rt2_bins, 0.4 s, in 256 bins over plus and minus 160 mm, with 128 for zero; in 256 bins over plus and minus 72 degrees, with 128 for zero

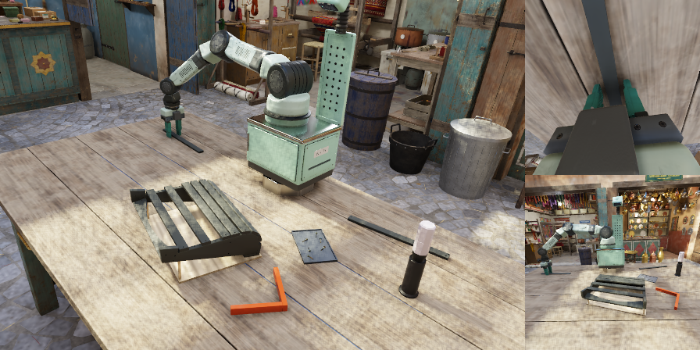R 74 -637 12, 0 0 -100, 100 -6 0, 40. Camera 998 838 713, -63 -62 -47, -71 70 5

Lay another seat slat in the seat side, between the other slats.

0 128 128 132 128 128 128 229
